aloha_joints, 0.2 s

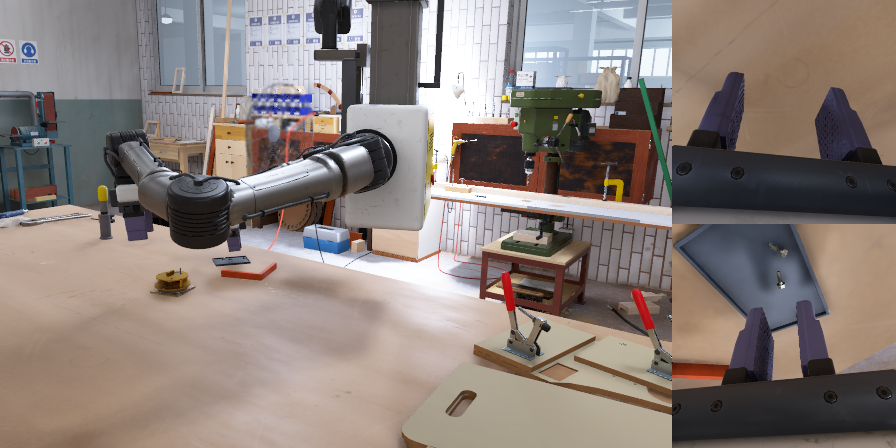R joints 71 48 -91 79 83 -79 16, 557 -357 50, -12 -3 -99, 28 -96 0, 23. L joints 73 58 -63 106 89 -106 66, 489 331 267, -8 -3 -100, -34 94 0, 60. Torso joints 315. Base. Camera -160 1422 557, 20 -95 -22, -98 -21 1
[1.271, 1.012, -1.095, 1.844, 1.558, -1.855, 1.152, 0.63, 1.243, 0.835, -1.593, 1.372, 1.441, -1.386, 0.273, 0.24, 0.315, 0.000, 0.000, 0.000]

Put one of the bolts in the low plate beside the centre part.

[1.271, 1.012, -1.095, 1.844, 1.558, -1.855, 1.152, 0.63, 1.245, 0.781, -1.606, 1.281, 1.480, -1.474, 0.233, 0.21, 0.315, 0.000, 0.000, 0.000]
